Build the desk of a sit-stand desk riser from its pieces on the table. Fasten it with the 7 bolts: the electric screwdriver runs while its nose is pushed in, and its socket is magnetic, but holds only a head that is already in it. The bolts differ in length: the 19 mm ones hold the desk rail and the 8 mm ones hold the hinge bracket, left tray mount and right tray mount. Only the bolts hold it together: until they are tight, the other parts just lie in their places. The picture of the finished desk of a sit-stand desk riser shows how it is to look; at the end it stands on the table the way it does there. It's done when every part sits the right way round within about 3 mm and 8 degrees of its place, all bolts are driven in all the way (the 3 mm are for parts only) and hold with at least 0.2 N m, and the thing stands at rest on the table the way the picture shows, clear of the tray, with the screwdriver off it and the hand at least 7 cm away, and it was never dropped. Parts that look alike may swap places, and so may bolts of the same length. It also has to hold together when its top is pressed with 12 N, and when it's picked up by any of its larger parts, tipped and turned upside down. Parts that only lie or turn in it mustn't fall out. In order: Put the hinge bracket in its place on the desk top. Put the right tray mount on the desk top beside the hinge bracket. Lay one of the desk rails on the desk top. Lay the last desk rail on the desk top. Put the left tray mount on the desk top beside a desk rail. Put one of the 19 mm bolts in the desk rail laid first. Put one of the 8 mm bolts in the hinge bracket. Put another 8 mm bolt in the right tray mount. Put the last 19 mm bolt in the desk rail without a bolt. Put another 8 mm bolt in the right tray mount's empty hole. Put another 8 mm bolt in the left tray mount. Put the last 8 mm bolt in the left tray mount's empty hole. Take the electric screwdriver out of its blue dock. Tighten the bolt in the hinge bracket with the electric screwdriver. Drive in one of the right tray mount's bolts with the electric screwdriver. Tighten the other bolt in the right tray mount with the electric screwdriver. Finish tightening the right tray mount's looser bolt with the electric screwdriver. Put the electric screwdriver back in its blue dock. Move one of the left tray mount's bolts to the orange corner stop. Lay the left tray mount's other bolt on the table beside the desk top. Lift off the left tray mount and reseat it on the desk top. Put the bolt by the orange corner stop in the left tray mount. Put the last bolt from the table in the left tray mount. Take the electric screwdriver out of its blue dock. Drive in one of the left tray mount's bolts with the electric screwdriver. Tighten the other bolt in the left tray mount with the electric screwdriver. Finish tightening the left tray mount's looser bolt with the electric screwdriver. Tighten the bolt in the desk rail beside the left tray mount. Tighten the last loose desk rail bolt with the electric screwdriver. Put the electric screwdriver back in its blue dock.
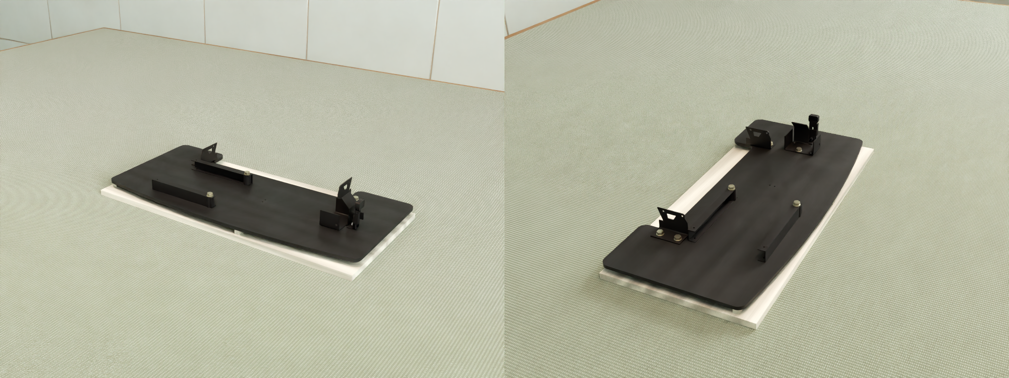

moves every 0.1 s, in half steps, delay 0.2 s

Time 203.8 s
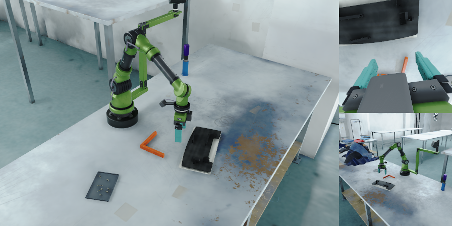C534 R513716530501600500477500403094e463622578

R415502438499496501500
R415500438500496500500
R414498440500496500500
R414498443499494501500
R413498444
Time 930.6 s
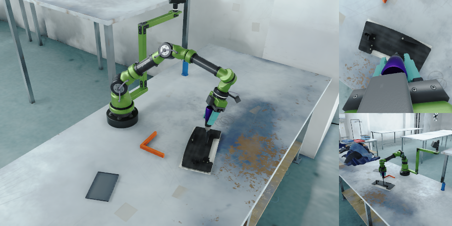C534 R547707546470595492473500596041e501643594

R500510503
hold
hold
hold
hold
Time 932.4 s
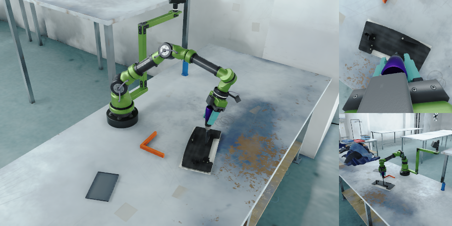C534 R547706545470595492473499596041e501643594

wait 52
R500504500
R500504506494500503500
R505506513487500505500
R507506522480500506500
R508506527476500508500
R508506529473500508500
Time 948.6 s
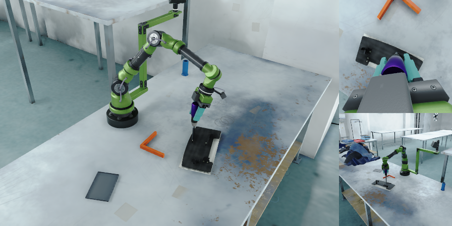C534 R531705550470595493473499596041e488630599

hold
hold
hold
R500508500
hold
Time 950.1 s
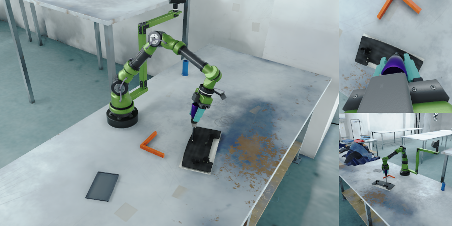C534 R531706550470595493473499596041e489631599

hold
hold
R500500500
R500496500
hold
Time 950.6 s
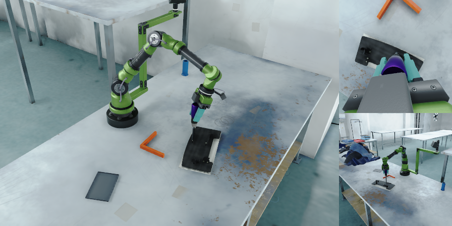C534 R531706550470595493473499596041e489631599

R500500500
hold
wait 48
R500504500
R500506500
R500508500
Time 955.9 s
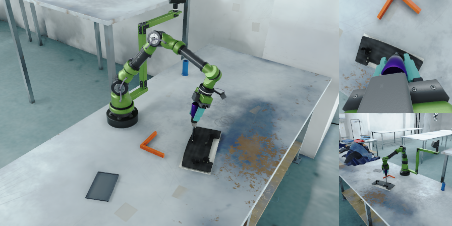C534 R531705550470595493473499596041e489630599

R500510500
R500510500
R500510500
hold
hold
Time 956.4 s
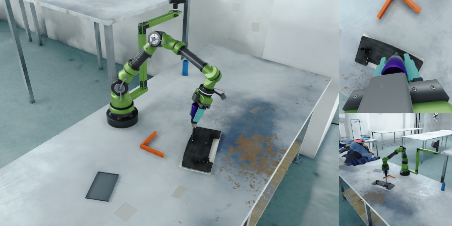C534 R531706550470595493473499596041e489631599

hold
hold
hold
R500508500
hold
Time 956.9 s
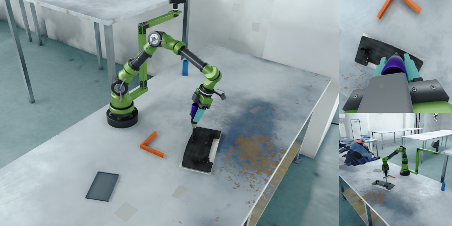C534 R531706550470595493473499596041e489631599

hold
hold
R500508500
hold
hold
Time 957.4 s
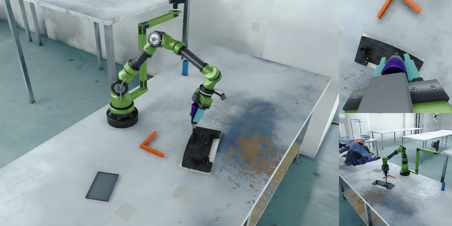C534 R531707550470595493473499596041e489631599

R499508501
hold
R500508503
hold
R500508503
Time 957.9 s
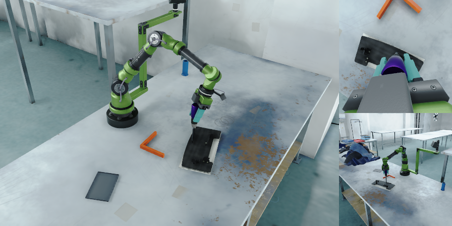C534 R531707550470595492473499596041e489631599

R500508503
hold
R500508506
hold
hold
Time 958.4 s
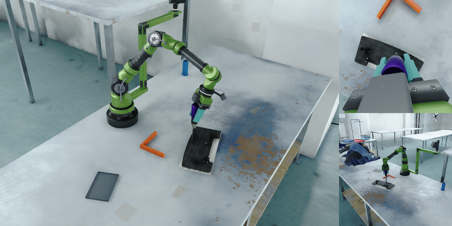C534 R531707551469595492473499596041e489631600

R500508503
hold
hold
hold
R500508503
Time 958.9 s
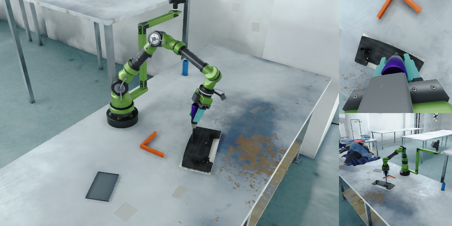C534 R531707551469595491473500596041e489631600

hold
hold
R500508503
R499510504
R499508504
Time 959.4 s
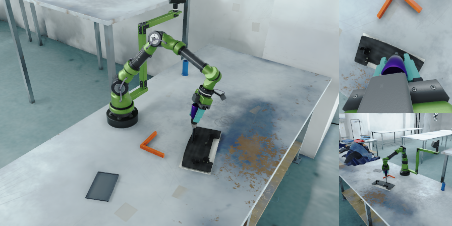C534 R532707551470595491472500596041e489631600

hold
R500508503
hold
hold
R499510504
hold
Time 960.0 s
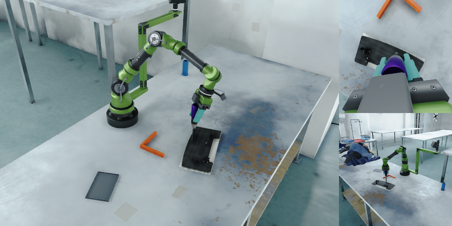C534 R532707551470595491473500596041e489631600

hold
hold
hold
R500510503
R500508500
R499506499
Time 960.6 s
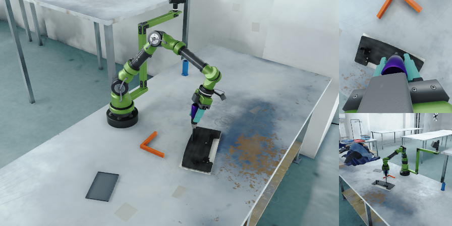C534 R532707551470595491473500596041e489631600

R497504497
R499502499
R500500500
R499500501
hold
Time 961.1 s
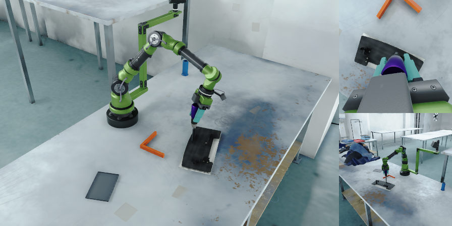C534 R531707550470595493473499596041e489631599

hold
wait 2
Re495498490
hold
R499502499
hold
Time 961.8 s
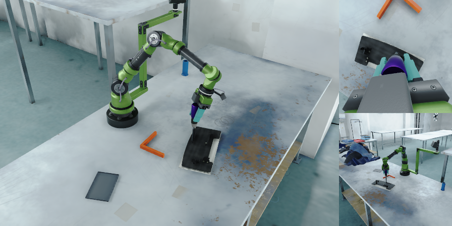C534 R531706550470595492473499596041e488630599

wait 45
R499504501
R500504503499500501500
R500504508492500503500
R504506517485500505500
R505506524479500508500
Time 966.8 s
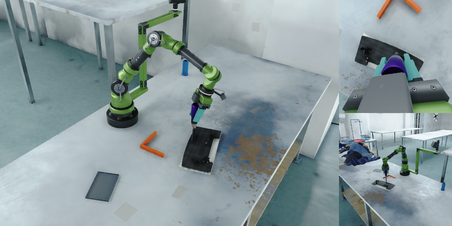C534 R532706550470595492473499596041e488630598

R507506528475500510500
R507508531473502508500
R508510529475502510500
R507510528476502508500
R505510524479500508500
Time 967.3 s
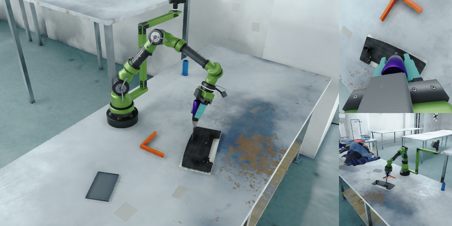C534 R534707557464589473472517594041e489631607

R504510520483500506500
R502506515487502505500
R499500507
R489492503500502500500
R462488506503508497500
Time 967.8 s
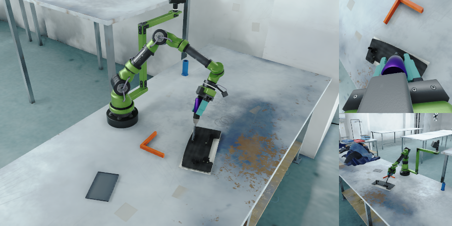C534 R536709563459580456470534589041e492635616

R439488507505516494500
R438490503511522488500
R442490498514528485500
R443490497514530485500
R447490495512530487500
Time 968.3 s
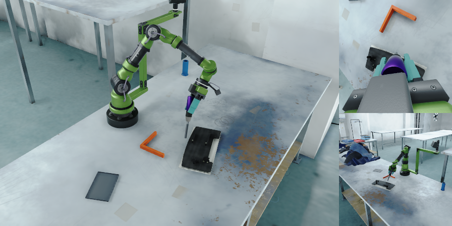C534 R523707564460585467485530594041e480626613

R452492496514530488500
R450494495514528488500
R450494495514528491500
R450494495514530491500
R449496496515532492500
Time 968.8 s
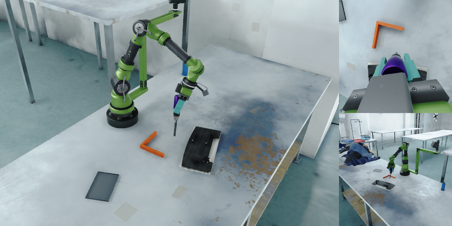C534 R510705563464592487513519597041e470620607

R446496497515530492500
R443498497514528494500
R442500501513524495500
R448504504508516497500
R462506506
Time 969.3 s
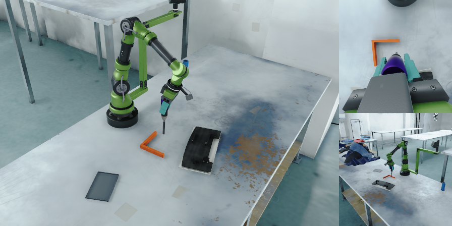C534 R495705562472595510541503591041e457616601

R483506504501502501500
R496504502
hold
R501500499
hold
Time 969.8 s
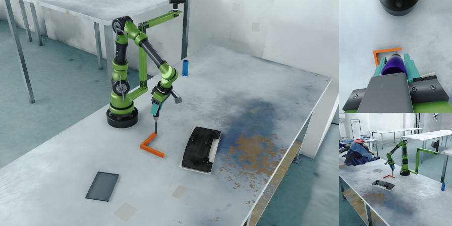C534 R487706563474595516548499588041e450615599

R500498500
hold
hold
hold
hold
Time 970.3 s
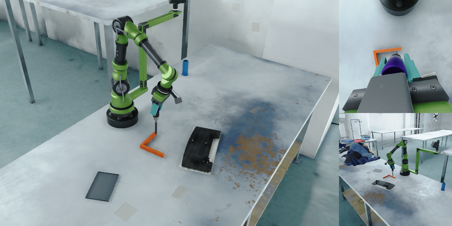C534 R487706563474595516548499588041e450615599

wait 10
R500502500
R500506500
R500514500
R500524500
R500524500
R500518500
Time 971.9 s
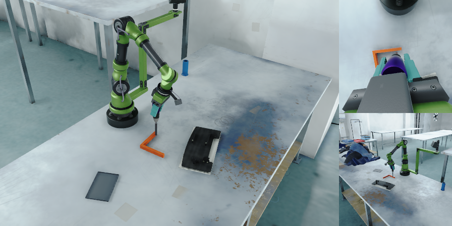C534 R487709563474595516548499588041e451615599

R501512499
R501508499
hold
hold
hold
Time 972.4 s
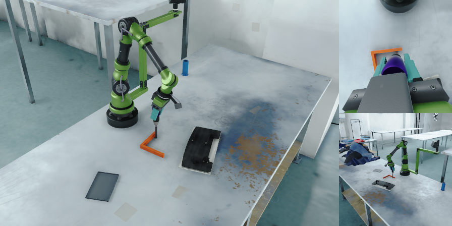C534 R487713563473595516548499588041e456616600

hold
Re490498488
hold
R499500501501500499509
R500502503500500500500
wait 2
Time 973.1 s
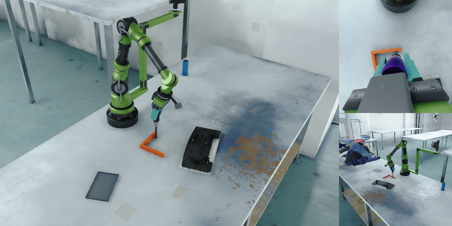C534 R487713563473595516548499588041e454616598

hold
R497502500504500504500
R496502502507500510500
R493502505509500517500
R492500506511500524500
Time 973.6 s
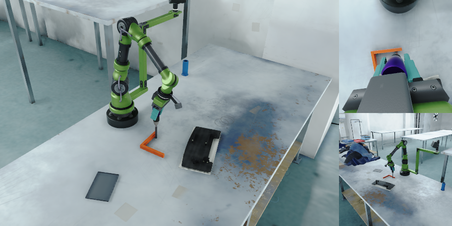C534 R487713563472595517548499588041e456616598

R490500505515500528500
R490500505517498529500
R490500505515498531500
R490498505517500532500
R490498505517500532500
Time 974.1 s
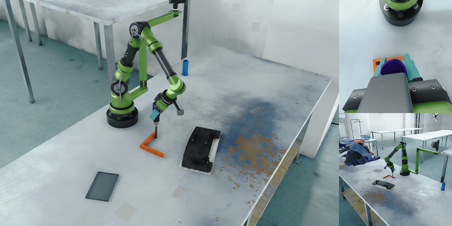C534 R485713565453584527548498588041e470620597

R490496505515498531500
R492496506515498531500
R493496505517500529500
R493496505517500529509
R494496503515500525500
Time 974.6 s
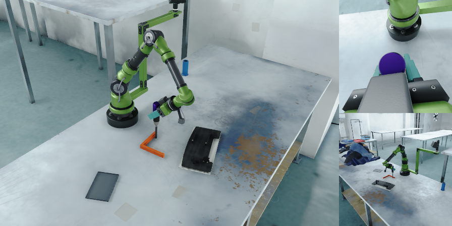C534 R482712566431563537547500588042e485629594

R494498503509500517500
R497498503506500511500
hold
hold
hold
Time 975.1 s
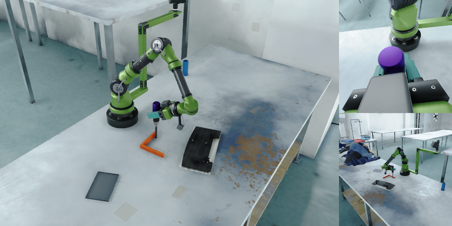C534 R481711566421544543547499588042e493635590

hold
hold
hold
hold
hold
hold
hold
R500500500500500500490
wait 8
R500496500
R499492499
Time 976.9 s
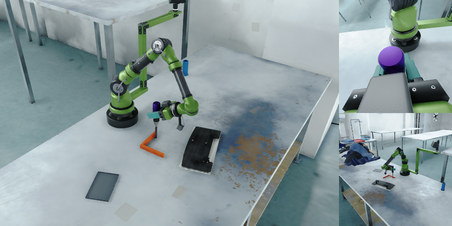C534 R481711566421543543547499588042e493635590

R499484499
R501476499
R503470500
R501472501
R500480500
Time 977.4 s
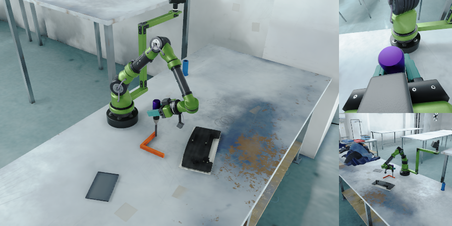C534 R481707566421543543547499588042e491634591

R500488500
R500494500
hold
hold
R500498500
hold
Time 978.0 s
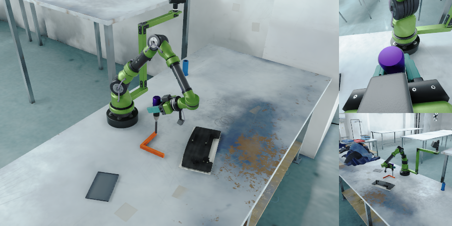C534 R481703566421543543547499588042e489632591

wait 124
R501498499
R501496499
R501486499500496500500
R501468496500488500500
R509462490499468499500
R525470479497444497500
R541470464496430496500
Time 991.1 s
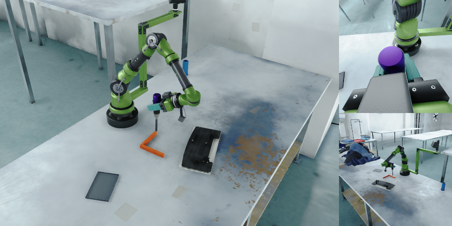C534 R482698565418543537541499591042e487630592

R553462448496426496500
R564458439497428497500
R573458439498432496500
R578460442500436494500
R586462448500438494500
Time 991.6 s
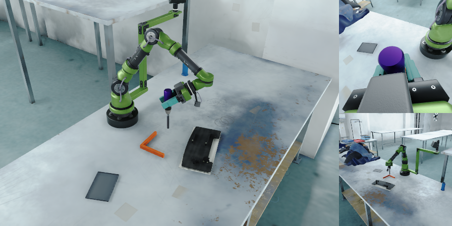C534 R496688553414547478476502597042e484627600

R590470458500440494500
R595484468500442494500
R597492478501444496500
R600496486501446496500
R600498495501448493500
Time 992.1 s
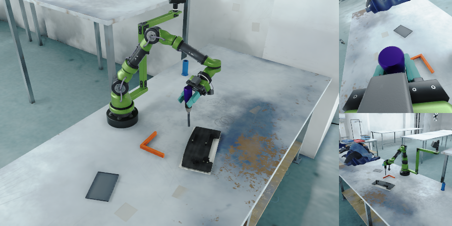C534 R520681541442551436427504569042e484627603

R602498504503448494500
R601498517503450494500
R599498526503450494500
R595500533503452494500
R594500537503452494500
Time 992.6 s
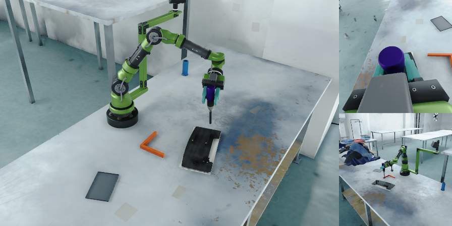C534 R548680542481553417404507526042e485628604

R591502543504454496500
R587502547504454496500
R584500556504454496500
R579500565505456494500
R572502569505458494500
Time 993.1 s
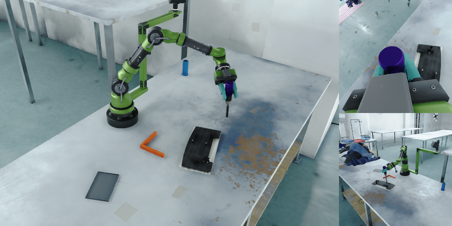C534 R573680554521555419402511482042e486629605

R568502571504458496500
R563500577504458496500
R560500582504458496500
R556500587504458496500
R549498591504458496500
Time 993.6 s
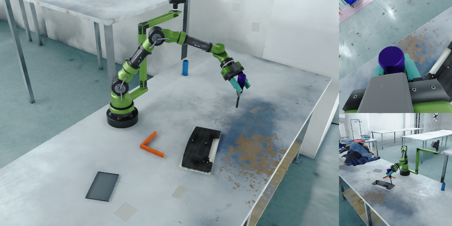C534 R593680574553556436418516445042e487629606

R542498593504460496500
R536498593504460496500
R532500595504460496500
R527500595504460496500
R521500598503460494500e505504491
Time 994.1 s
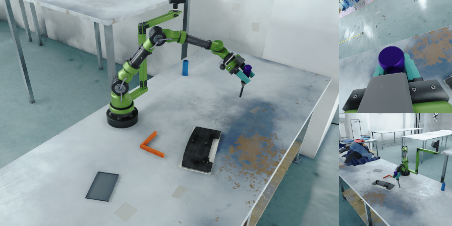C534 R605679600575555464446520418042e488630607

R514498600501460496500
R505498600503460497500
R500496600504460496500
R497498601503462494500
R491496601501462496500
